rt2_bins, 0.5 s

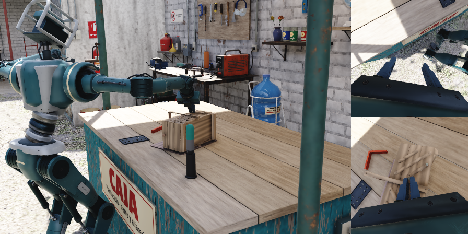R 486 -500 188, 59 20 -78, 31 -95 0, 6. L 391 324 273, 11 -32 -94, -94 -34 0, 69. Base. Camera -1024 -1475 599, 79 56 -24, 57 -82 -3

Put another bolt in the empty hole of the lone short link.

0 136 130 126 128 128 128 255 128 128 128 128 128 128 94 128 128 128
